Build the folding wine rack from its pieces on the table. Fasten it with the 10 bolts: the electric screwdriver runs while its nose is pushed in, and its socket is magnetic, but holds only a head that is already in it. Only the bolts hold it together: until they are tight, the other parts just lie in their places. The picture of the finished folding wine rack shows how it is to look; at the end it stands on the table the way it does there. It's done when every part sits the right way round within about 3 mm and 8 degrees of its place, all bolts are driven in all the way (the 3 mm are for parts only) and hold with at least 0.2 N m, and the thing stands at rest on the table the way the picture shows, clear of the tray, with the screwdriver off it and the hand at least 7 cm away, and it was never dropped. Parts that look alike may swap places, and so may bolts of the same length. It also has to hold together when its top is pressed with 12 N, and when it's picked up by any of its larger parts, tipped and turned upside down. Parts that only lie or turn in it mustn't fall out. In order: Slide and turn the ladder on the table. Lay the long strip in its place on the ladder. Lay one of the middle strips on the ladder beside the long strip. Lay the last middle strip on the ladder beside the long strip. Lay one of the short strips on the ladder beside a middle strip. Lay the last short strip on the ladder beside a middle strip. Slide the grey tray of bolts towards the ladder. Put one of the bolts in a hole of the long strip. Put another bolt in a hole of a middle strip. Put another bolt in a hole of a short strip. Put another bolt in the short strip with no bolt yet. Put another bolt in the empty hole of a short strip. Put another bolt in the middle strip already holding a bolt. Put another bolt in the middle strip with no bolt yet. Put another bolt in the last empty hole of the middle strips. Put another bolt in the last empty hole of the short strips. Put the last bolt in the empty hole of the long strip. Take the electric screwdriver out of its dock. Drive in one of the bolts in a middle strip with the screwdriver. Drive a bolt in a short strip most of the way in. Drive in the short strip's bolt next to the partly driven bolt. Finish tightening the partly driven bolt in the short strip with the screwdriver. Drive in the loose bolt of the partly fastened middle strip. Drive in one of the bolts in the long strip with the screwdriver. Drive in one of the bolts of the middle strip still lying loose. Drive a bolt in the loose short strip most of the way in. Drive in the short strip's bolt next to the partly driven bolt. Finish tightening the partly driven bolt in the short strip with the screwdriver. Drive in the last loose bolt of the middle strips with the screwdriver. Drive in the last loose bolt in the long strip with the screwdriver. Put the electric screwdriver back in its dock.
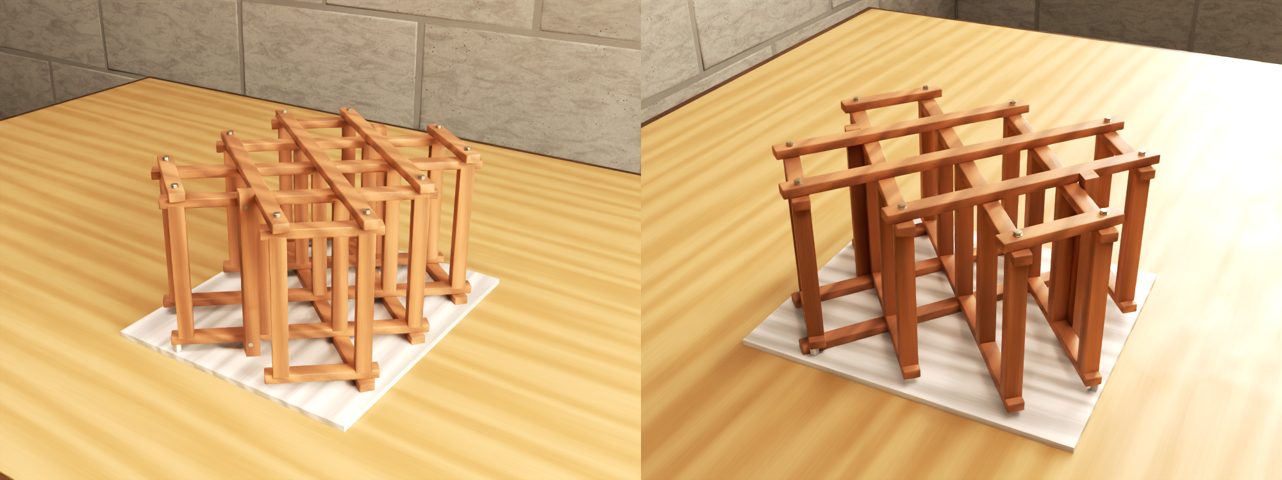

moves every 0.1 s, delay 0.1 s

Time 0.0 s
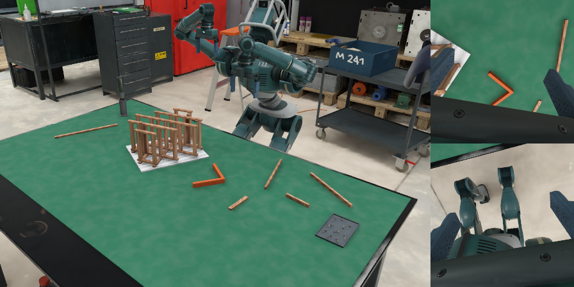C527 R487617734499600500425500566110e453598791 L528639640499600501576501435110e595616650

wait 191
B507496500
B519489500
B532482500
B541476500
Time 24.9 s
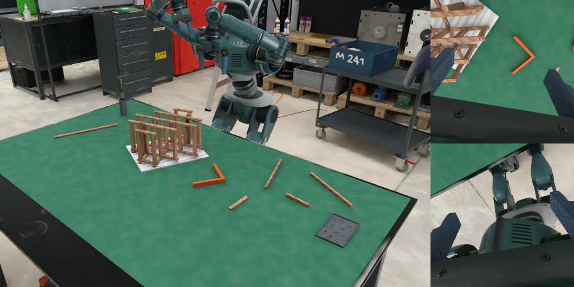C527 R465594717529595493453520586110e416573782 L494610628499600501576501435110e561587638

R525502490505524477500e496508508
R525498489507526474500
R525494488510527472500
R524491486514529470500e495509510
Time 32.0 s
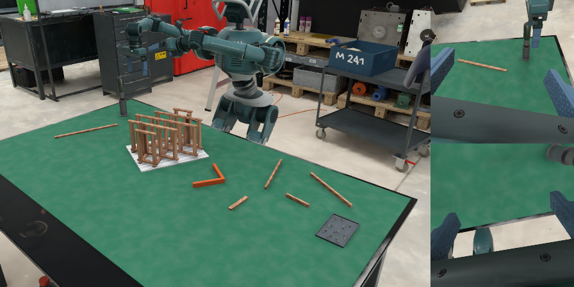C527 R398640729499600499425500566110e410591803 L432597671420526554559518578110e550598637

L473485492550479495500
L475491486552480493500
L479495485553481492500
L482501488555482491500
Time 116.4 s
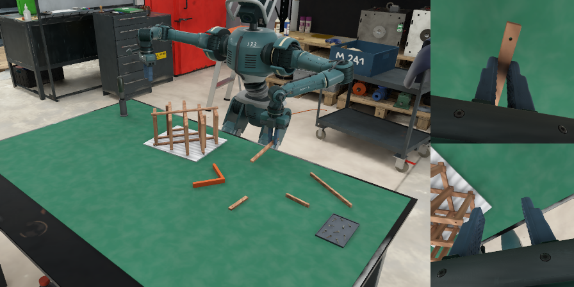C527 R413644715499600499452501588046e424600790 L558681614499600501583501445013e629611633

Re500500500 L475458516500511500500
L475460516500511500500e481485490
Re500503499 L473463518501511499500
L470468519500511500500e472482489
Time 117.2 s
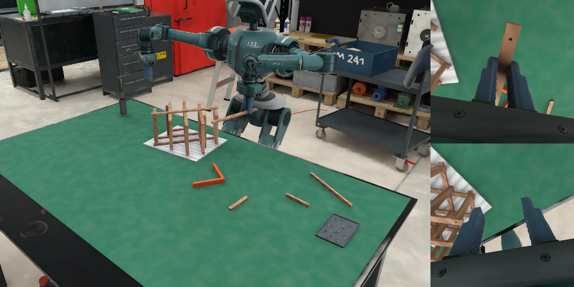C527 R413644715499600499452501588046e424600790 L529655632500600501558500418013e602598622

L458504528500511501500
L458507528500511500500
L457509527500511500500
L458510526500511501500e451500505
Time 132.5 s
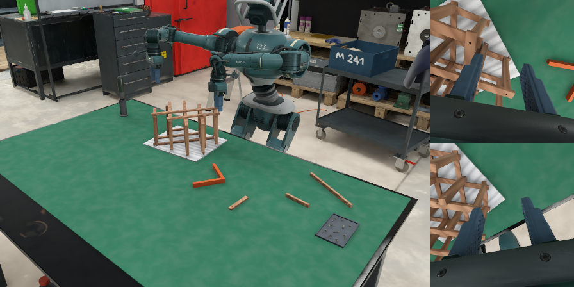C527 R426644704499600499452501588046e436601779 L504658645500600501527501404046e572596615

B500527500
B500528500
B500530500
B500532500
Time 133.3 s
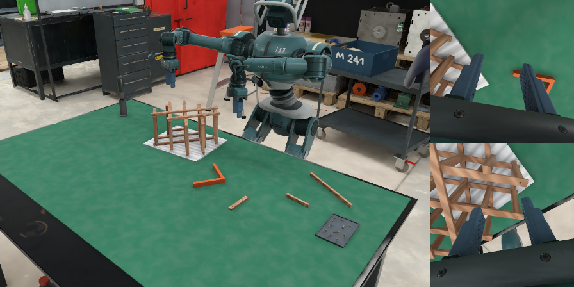C527 R445644688499600499452501588046e454601764 L523658628500600501527501404046e590596599

B500537500
B500538500
B500539500
B499539500
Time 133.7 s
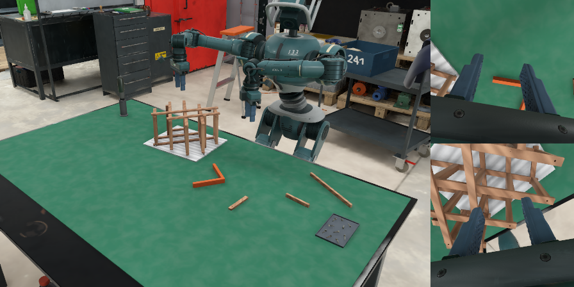C527 R460644675499600499452501588046e470601750 L537658616500600501527501404046e606596585

B499539500
B500539500
B500539500
B500539500
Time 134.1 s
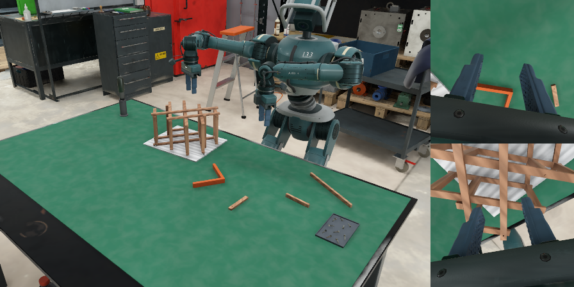C527 R472644665499600499452501588046e480601741 L549658606500600501527501404046e616596577

B500539500
B500539500
B500538500
B500537500
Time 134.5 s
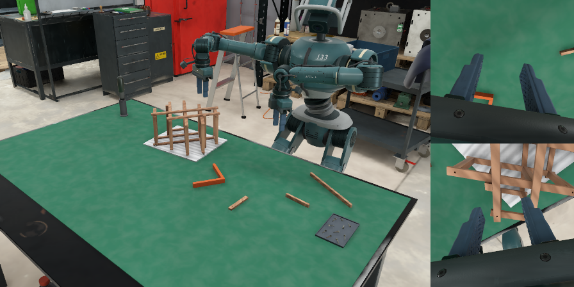C527 R486644652499600499452501588046e497601727 L564658593500600501527501404046e632596563

B500536500
B500536500
B500535500
B500533500
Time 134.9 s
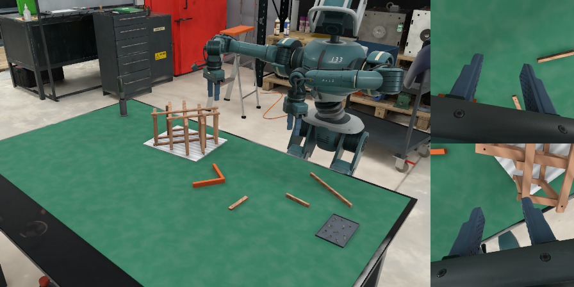C527 R499644642499600499452501588046e509601717 L576658582500600501527501404046e644596552

B500531500
B500530500
B500529500
B500527500
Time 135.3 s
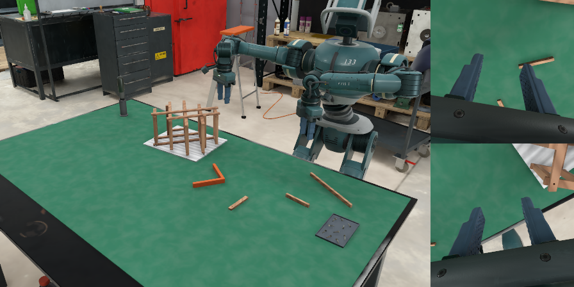C527 R508644634499600499452501588046e516601710 L585658575500600501527501404046e652596546

B500525500
B500523500
B500521500
B500519500
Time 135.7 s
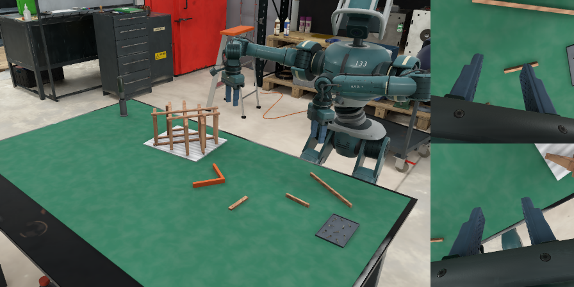C527 R517644626499600499452501588046e527601701 L594658567500600501527501404046e663596537

B500517500
B500515500
B500513500
B500510500
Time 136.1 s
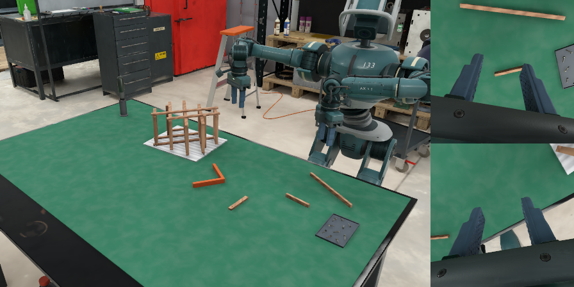C527 R522644622499600499452501588046e532601697 L600658562500600501527501404046e668596532

B500508500
B500506500
hold
hold
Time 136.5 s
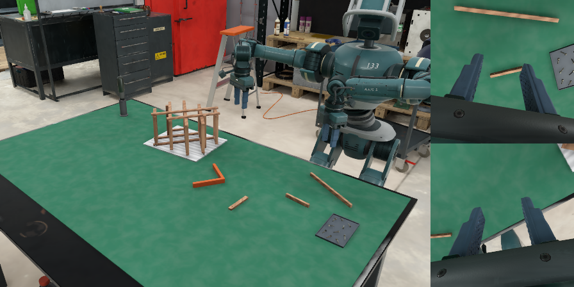C527 R524644620499600499452501588046e534601695 L602658561500600501527501404046e670596531

hold
hold
hold
hold
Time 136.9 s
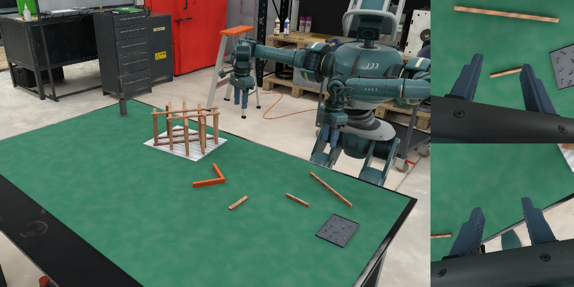C527 R524644620499600499452501588046e534601695 L601658561500600501527501404046e670596531

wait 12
R501500500500500500505
R506503498500499500500 L500497500
R512507496500498501504 L500492500
R522513492499495501500 L503488497
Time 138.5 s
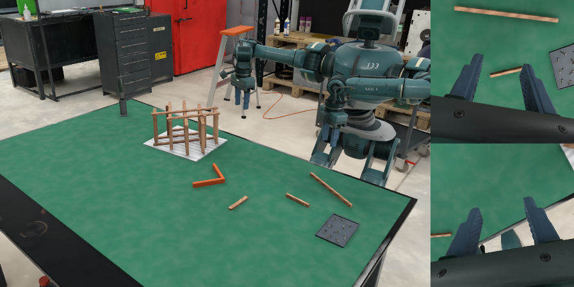C527 R526645619499600499451500587054e534601695 L601657561500600501527501404046e670596531

R530517489499493501506 L507486493
R536520486499493502500 L514487486
R539521485499493502506 L520491480
R540521486498492502500 L525494476
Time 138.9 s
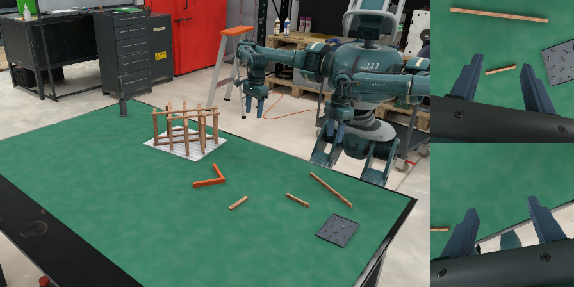C527 R539653615496600497443500582064e533603692 L606652556500600501527501404046e674594530

R539522486498492502506e497500481 L527496474
R539522486499492501500 L528496473
R539522485499492501506 L528496473
R539523486498492501500 L527496473e532500499
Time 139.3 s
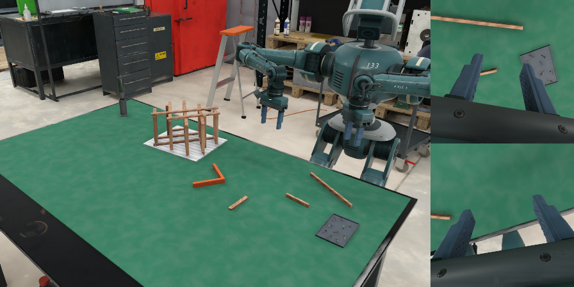C527 R557662609494600495433500574076e532603683 L618650545500600501527501404046e689595527

R539523486498492501506 L527496472
R539522486498492501500 L527496473
R539522486498492502507e504506461 L527496473
R539522486498492502500 L528496473
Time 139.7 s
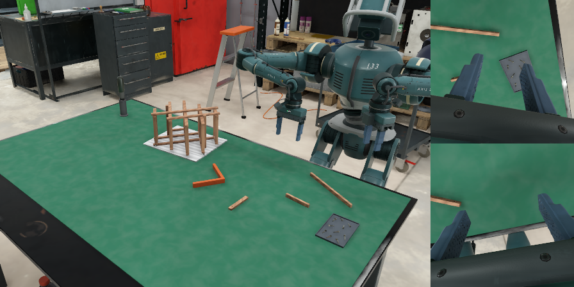C527 R577674602492599491424500564091e532608663 L632648532500600501527501404046e706597527

R539521486498492501506 L528496473e528502504
R539521486498492501500 L528497473
R538522486498492501505 L528497473
R537521486498493501500 L527497474
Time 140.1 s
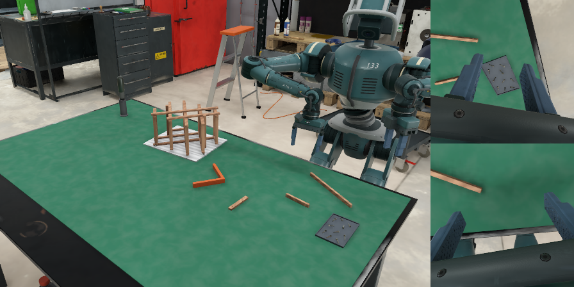C527 R595684596492599487416500555102e538613644 L645646520500600501527501404046e718599529

R535518487497493501500 L524496476
R526514491498494500500 L519497482
R517510494499497500500 L512498488
R509505497 L506499494
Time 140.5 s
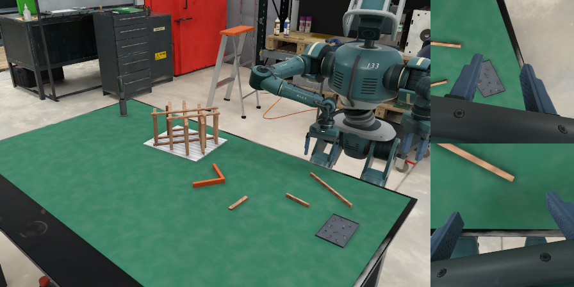C527 R607690592492598484412501548102e545619633 L653645512500600501527501404046e724601531

R503501499500499500505 L502500498
hold
R499500500
R499500500499500500497
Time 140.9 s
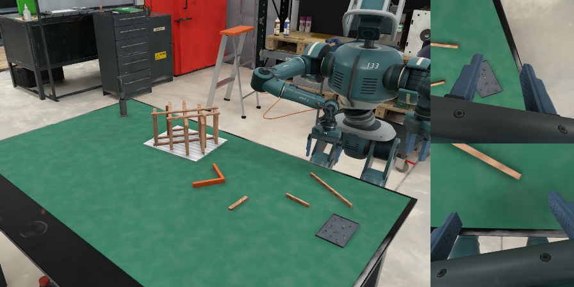C527 R608691591492598484412500547107e546619632 L654645511500600501527501404046e725601531

hold
hold
hold
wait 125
R500500499501499500496
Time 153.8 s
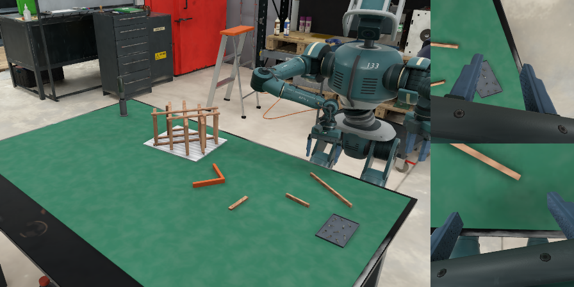C527 R607691591492598483412501547104e545619632 L654645511500600501527501404046e724601531

R501502496501497500500
R501504492501493499491
R502506487502488499500
R502507483503485499488e506497492
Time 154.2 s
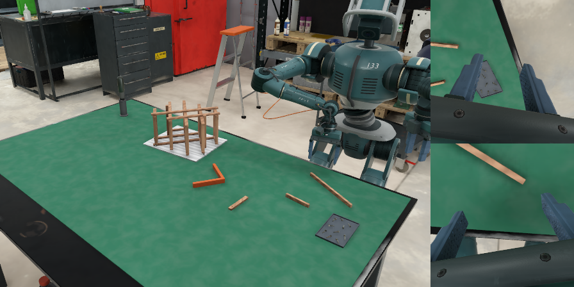C527 R608692588494599485407500537091e547620631 L654645511500600501527501404046e724601531

R503508481503483499500
R503508481503482499487
R503508482504482499500
R502507481503482499487
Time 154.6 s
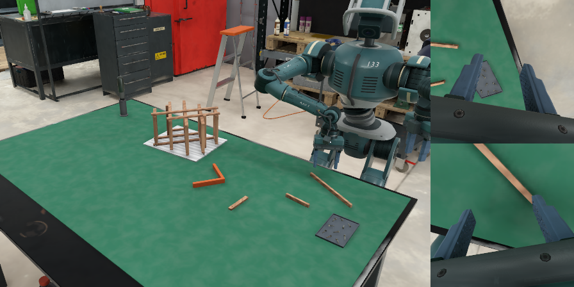C527 R609695581499599489401500515069e549619628 L654645511500600501527501404046e725600531

R501508481503482500500
R501508480503482500486
R502508480503483500500
R502508481503483501489
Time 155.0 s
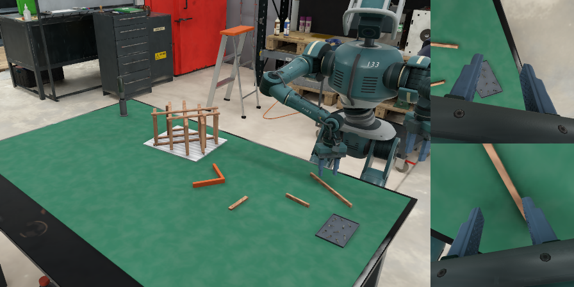C527 R610699571502600494401501484046e556622621 L654645511500600501527501404046e725600531

R502509483503483501500
R501510486503486501497
R501511490502491501500
R501511495500495500500
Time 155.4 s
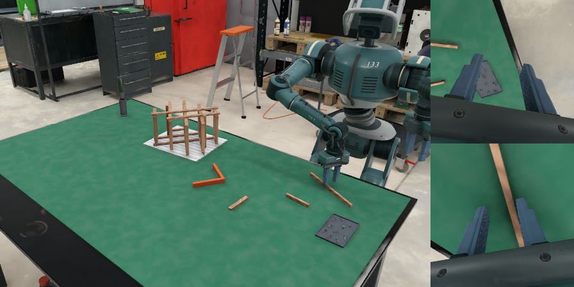C527 R611704565501600499407500464034e562625617 L654645511500600501527501404046e725600531

R501509498500498500500
R502506500
R504502501
R505500502
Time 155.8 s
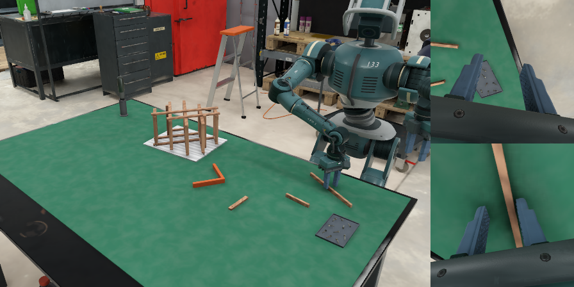C527 R612707565500600500407500462034e563626616 L654645511500600501527501404046e725600531

R505499502
R505498503
R505498504
R502499506500500500503
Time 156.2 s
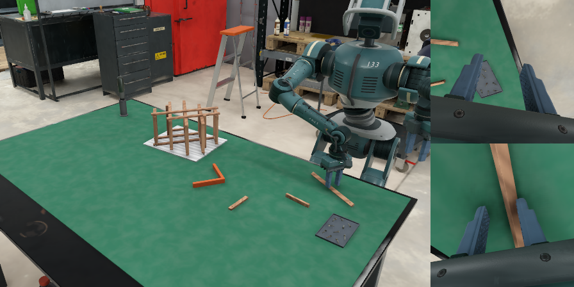C527 R614706566501600499407500462034e563626616 L654645511500600501527501404046e725600531

R497499510500500500503e492495504
R492498514500500500497
R488497518500500500500
R487497519500500500495
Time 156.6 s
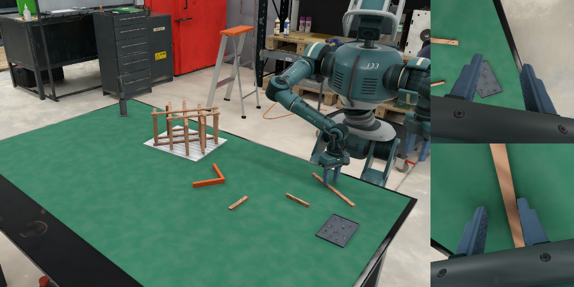C527 R612705571501600499407500462033e560625618 L654645511500600501527501404046e725601531

R487498518
R489498515
R492498511
R495499507
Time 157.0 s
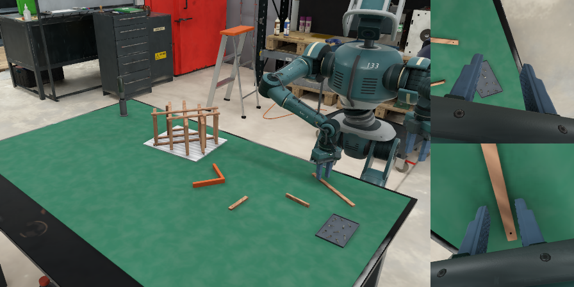C527 R606704579501600499407500462032e552623625 L654645511500600501527501404046e724601531

R498500503
hold
hold
hold
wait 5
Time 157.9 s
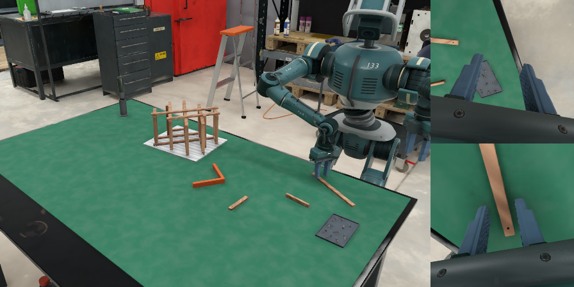C527 R606704579501600499407500462032e552623625 L654645511500600501527501404046e724601531

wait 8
R500500500500500500494
R500504500
R500509500500500500492
R500510501
R500508500
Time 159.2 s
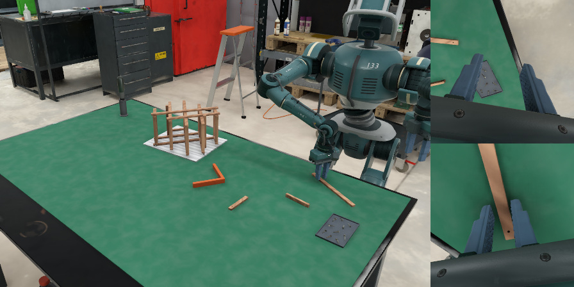C527 R606707580501600499407500462022e552625625 L654645511500600501527501404046e724601531

R500505500
hold
hold
R500500500500500500478
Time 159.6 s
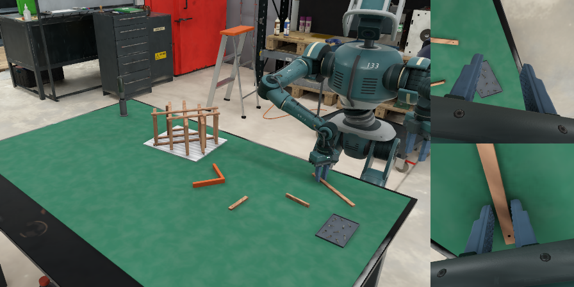C527 R606708580501600499407500462022e552625625 L654645511500600501527501404046e724601531

hold
hold
hold
hold
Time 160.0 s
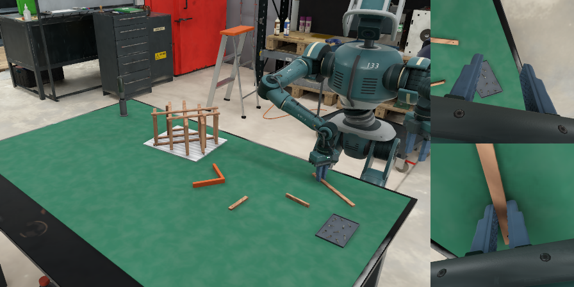C527 R606708579501600499407500462013e552625625 L654645511500600501527501404046e724601531

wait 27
R500497500e500495499
R500492500
R500483500
R500472500500502500500
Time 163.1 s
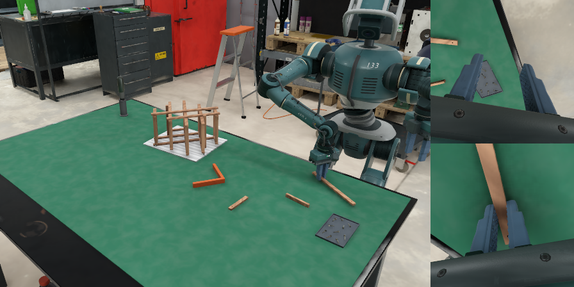C527 R606706580501600499407500462013e552624625 L654645511500600501527501404046e724600531

R500462500500505500500
R500456500500508500500e495474503
R500452500500510500500
R500450500500511500500
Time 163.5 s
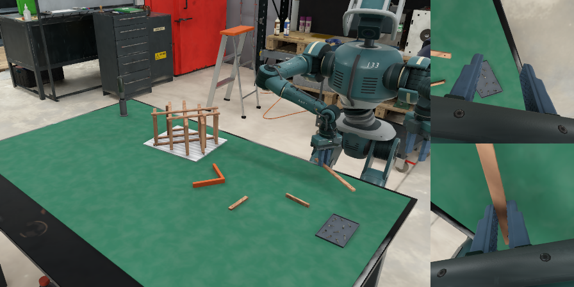C527 R606685579500600498404500473013e549612627 L654645511500600501527501404046e725600531

R498452502501511500500
R496454503501512500500
R489463509500512500500e492477515
R479475517500512500500
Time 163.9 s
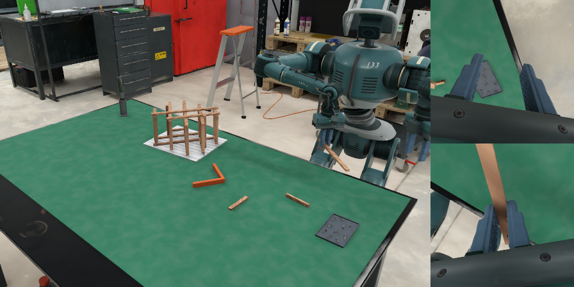C527 R603666581500600499400500491013e547601631 L654645511500600501527501404046e725600531

R470486524500512500500
R463494529500512500500
R460498532501512500500
R460499532501512500500e482499550
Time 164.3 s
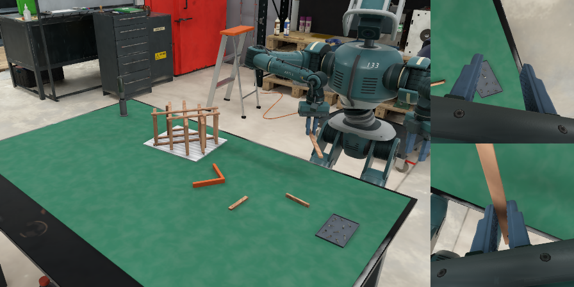C527 R590662592500600498400500507013e539599644 L654645511500600501527501404046e725600531

R460499532500512500500
R460498532500511500500
R460498533501511500500
R460499533501512501500
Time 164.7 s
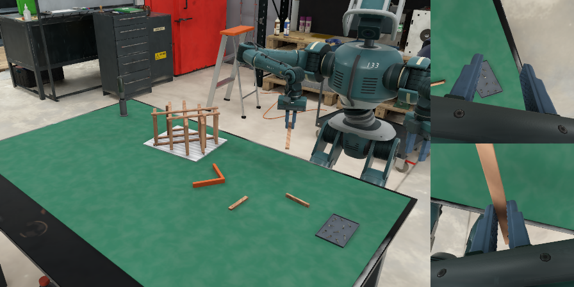C527 R572661606501600498403501525013e532600668 L654645511500600501527501404046e725600531

R460499533500512501500
R459499533500512500500
R459499532501512500500
R460499531501512500500
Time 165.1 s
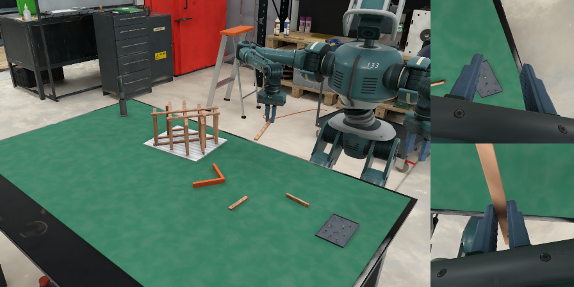C527 R553661620500600498409501542013e533604691 L654645511500600501527501404046e725600531

R460498531500512501500
R460498532500512501500
R460498532501512500500
R460498531501512500500
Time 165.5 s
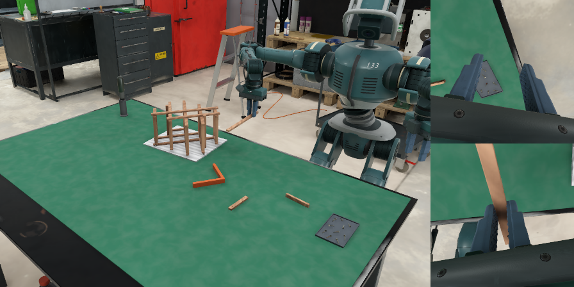C527 R535660634500600499419501559013e538607708 L654645511500600501527501404046e725600531

R460498531500511501500
R460499531500511501500
R460499532500512500500
R460499532500512500500
